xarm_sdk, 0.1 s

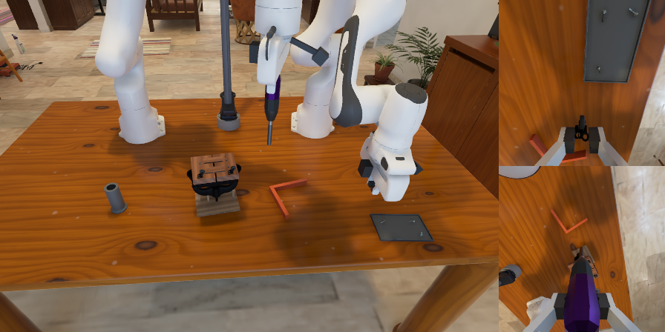R 503 103 405, 1 0 -100, 95 -30 1, 32. L 545 397 117, 1 -2 -100, 100 -4 1, 15. Camera 1118 3 669, -78 6 -63, 7 100 1
right.set_servo_cartesian([502.6, 103.3, 405.3, 179.7, -0.1, 72.4])
right.set_gripper_position(343)
left.set_servo_cartesian([545.1, 397.3, 116.5, 179.5, 1.2, 87.8])
left.set_gripper_position(159)

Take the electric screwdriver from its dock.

right.set_servo_cartesian([504.1, 124.5, 395.6, 179.5, -0.5, 68.3])
right.set_gripper_position(250)
left.set_servo_cartesian([558.1, 441.6, 98.3, 179.5, 0.5, 86.8])
left.set_gripper_position(91)
